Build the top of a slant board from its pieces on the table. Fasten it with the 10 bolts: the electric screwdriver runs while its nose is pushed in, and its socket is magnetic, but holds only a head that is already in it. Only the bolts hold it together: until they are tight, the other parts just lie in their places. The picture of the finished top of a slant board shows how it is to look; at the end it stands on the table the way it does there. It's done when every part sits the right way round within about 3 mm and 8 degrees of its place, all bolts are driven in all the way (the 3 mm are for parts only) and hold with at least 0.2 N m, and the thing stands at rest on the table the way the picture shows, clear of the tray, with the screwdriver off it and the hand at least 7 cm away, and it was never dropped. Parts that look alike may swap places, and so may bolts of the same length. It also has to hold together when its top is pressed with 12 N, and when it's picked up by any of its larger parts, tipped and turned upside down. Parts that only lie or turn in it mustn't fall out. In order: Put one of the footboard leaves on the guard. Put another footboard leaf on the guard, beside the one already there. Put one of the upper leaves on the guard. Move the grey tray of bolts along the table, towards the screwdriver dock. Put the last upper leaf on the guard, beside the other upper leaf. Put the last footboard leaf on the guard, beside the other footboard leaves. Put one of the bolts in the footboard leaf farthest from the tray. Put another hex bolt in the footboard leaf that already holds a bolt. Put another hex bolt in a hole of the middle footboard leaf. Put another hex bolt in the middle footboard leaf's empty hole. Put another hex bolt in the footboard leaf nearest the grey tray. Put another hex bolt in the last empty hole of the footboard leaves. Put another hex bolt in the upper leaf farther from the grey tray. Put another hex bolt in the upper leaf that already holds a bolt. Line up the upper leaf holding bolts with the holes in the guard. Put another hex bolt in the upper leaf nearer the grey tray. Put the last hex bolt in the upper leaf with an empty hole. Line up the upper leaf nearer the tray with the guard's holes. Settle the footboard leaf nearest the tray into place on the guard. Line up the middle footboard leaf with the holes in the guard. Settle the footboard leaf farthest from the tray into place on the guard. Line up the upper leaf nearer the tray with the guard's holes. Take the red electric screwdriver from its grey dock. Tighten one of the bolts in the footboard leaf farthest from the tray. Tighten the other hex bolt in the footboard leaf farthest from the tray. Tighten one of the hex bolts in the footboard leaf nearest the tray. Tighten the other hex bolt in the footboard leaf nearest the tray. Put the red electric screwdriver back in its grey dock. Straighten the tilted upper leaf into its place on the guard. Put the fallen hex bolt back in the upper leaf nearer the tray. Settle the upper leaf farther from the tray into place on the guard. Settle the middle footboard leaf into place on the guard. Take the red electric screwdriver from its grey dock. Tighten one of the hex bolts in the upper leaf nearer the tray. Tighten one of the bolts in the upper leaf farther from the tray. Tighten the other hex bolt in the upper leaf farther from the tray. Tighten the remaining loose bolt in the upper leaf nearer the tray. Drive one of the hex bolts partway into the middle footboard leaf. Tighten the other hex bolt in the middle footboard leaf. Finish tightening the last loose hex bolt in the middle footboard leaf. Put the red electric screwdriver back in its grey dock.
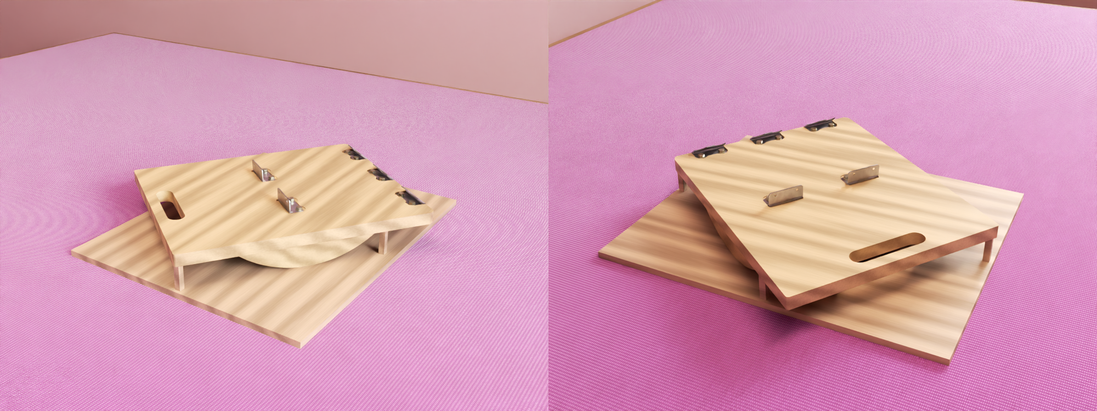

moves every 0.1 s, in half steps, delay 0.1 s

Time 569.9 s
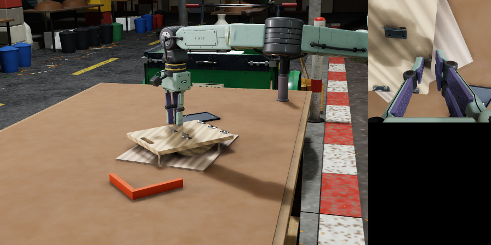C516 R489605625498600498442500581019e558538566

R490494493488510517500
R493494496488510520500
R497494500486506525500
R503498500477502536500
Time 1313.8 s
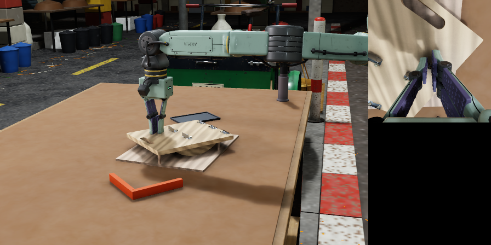C516 R476606603500600500410500544006e558542565

R501476501
R507466513500510500500
R516468537500530500500
R525482557500544500500
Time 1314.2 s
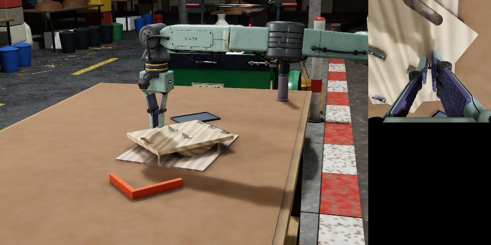C516 R477601605500600500413500549006e558540565

R532494564500550500500
R532500561500552500500
R533504560501550499500
R528510548501540499500
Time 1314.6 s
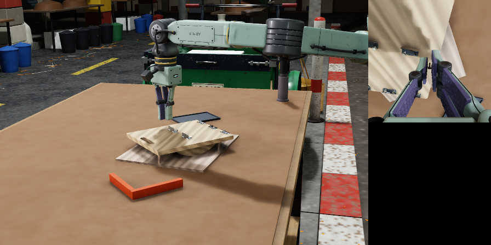C516 R483599618499600500436500577006e558539566

R517520528500524500500
R506522511500510500500
hold
R500504500
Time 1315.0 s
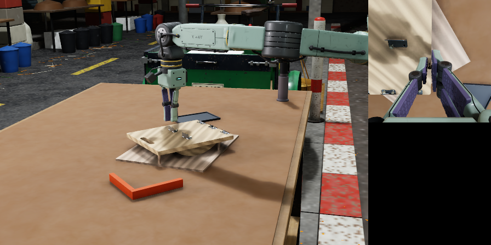C516 R487603623500600500448500586006e557540567

hold
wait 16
R500502500500498500500
R500506500500492500500
R499508499500488500500
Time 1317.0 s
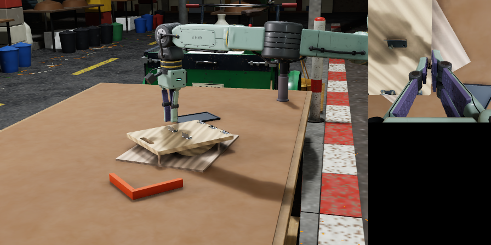C516 R486603623500600500448500585006e557540567

R499508499500486500500
R499508499500488500500
R500506500
R500504500500498500500
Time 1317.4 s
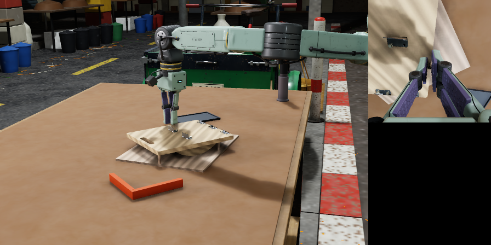C516 R486605623500600500440500580006e557541567

R500502500
R500500500500500500513
R500500500
hold
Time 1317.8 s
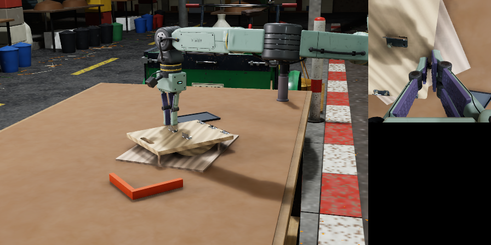C516 R486605623500600500439500580007e557541567

hold
R500500500497502503500
R501498501494506508500
R501496501491510514500
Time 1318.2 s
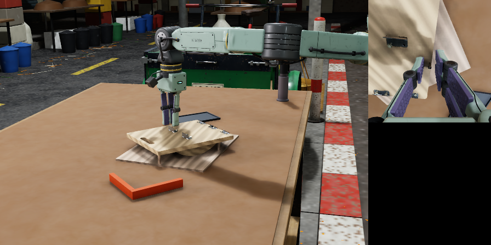C516 R486605623499600499440500580019e557541567

R504494501490512515500
R504496501487512518500
R506496503486508522500
R507498504480506534500
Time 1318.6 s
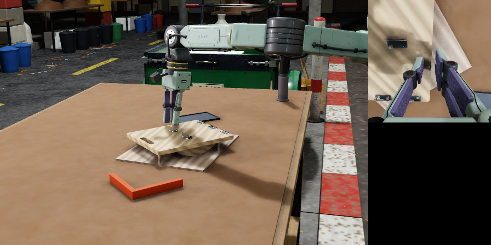C516 R487605623488599492446500584019e559537565

R507500504470502549500e510462502
R508504506461500563500
R510506507457500570500
R510506507455500572500
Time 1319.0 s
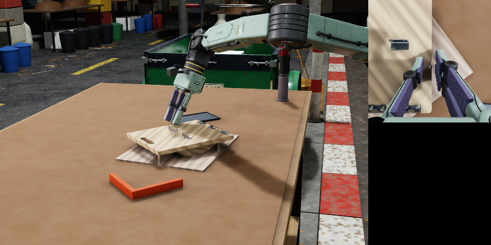C516 R488605624456585473448500586019e560530565

R510508504455500572500
R507506504461500566500
R506506506471500551500
R504504504481500529500
